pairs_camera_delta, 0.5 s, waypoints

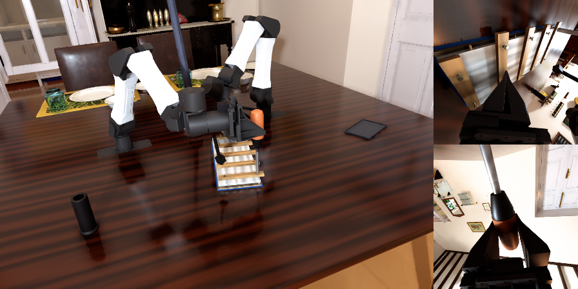R 119 -40 874, 98 -14 11, -16 -45 88, 37. L 58 -17 1115, -4 97 -25, -16 -25 -96, 0. Camera 542, -7 -88 -46

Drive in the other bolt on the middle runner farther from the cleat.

R: position x=-6 y=-41 z=-18 rotation rx=-3.2 ry=+2.0 rz=-3.0 grip=-10 | L: position x=+0 y=+0 z=+0 grip=+1
